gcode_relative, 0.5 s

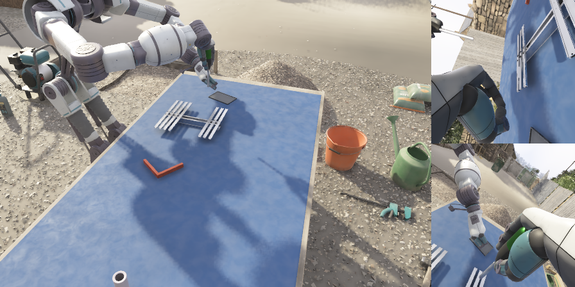R 739 -3 340, 2 20 -98, -1 98 20, 21, tips 21 37 153, 34 76 154, 8 79 154. L 722 201 111, 67 18 -72, -47 86 -22, 0, tips 24 -50 133, 28 -66 135, 9 -54 84. Base. Camera 1231 -1426 968, -24 77 -59, 95 31 2

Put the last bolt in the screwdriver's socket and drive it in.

T1 G91 G1 X9.3 Y90.0 Z4.0 A-0.1 B0.4 C19.6 S5.5
T1 M100 (thumb) 0.8 1.0 0.0
T2 G91 G1 X16.9 Y-8.0 Z40.9 A9.5 B-26.1 C-3.1 S0.0
